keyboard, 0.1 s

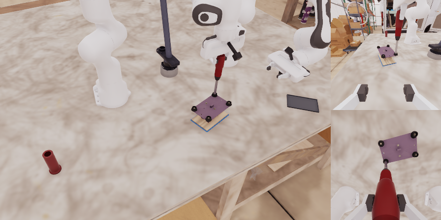R 236 666 996, 0 100 -1, -88 0 -48, 37. L 513 774 1049, -90 18 -41, -41 0 91, 60. Camera 1705, 0 70 72, 100 0 0

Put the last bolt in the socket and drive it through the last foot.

R> f1 x10
